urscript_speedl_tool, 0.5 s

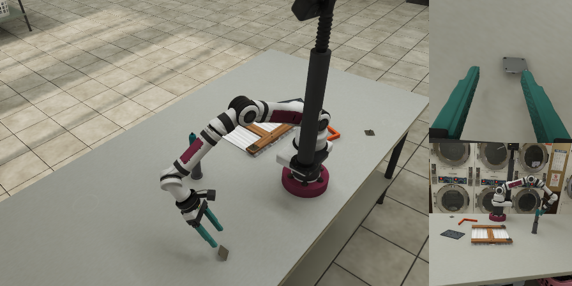R -39 913 683, 49 86 -16, -29 -1 -96, 52. Camera 975, -3 62 78, 100 5 0

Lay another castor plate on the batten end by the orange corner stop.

speedl(in_tool([0.010, 0.032, 0.014, 0.05, 0.03, -0.02]), a=5)
rq_move(90)
